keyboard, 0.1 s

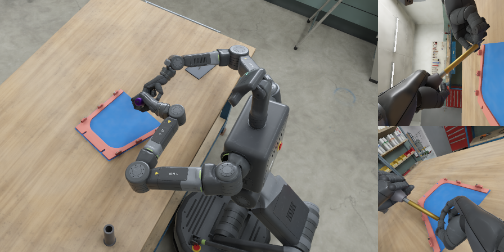R 13 1527 1225, 4 49 -87, -97 23 8, 0, tips 19 41 104, 20 54 106, 7 45 62, -10 43 56, -22 42 51. L -78 1442 1132, -86 50 -10, 33 39 -86, 0, tips 35 -62 104, 19 -35 71, 5 -34 71, -9 -30 67, -21 -29 65. Base. Camera 1631, 10 80 59, 99 -12 0

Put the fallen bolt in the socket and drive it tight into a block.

L> w1
